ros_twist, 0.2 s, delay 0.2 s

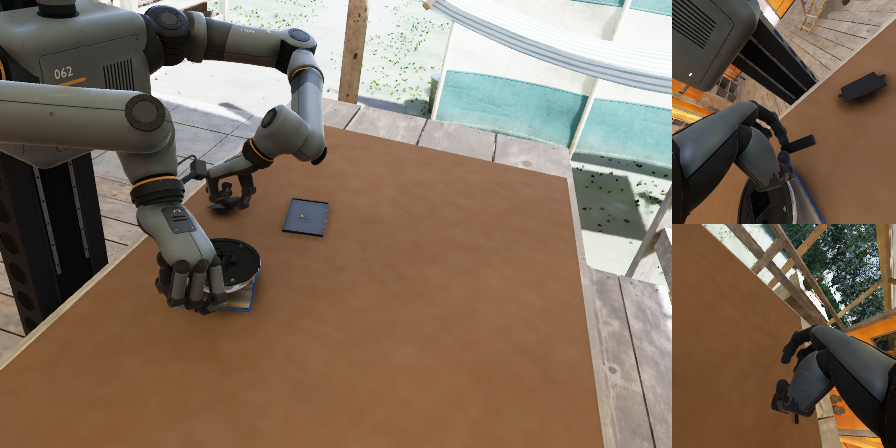R 570 -265 980, 1 -27 -96, 97 -22 8, 13, tips 17 26 108, 26 67 109, 6 43 75, -13 40 67. L 349 96 866, 4 -16 -99, 95 31 -1, 2, tips 17 -32 107, 25 -56 109, 6 -45 64, -14 -43 56. Base. Camera 961 -656 1478, -36 75 -55, 87 49 10

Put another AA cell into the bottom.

right_twist: {linear: {x: 0.000, y: 0.000, z: 0.000}, angular: {x: 0.00, y: 0.00, z: 0.00}}
right_gripper: {position: 0.013}
right_thumb: {thumb_x: 0.000, thumb_y: 0.000, thumb_z: 0.000}
right_index: {index_x: 0.000, index_y: 0.000, index_z: 0.000}
right_middle: {middle_x: 0.000, middle_y: 0.000, middle_z: 0.000}
right_ring: {ring_x: 0.000, ring_y: 0.000, ring_z: 0.000}
left_twist: {linear: {x: 0.092, y: -0.202, z: -0.001}, angular: {x: -0.12, y: 0.02, z: 0.56}}
left_gripper: {position: 0.000}
left_thumb: {thumb_x: 0.000, thumb_y: 0.000, thumb_z: 0.000}
left_index: {index_x: 0.000, index_y: 0.000, index_z: 0.000}
left_middle: {middle_x: 0.000, middle_y: 0.000, middle_z: 0.000}
left_ring: {ring_x: 0.000, ring_y: 0.000, ring_z: 0.000}
cmd_vel: {linear: {x: 0.000, y: 0.000}, angular: {z: 0.00}}
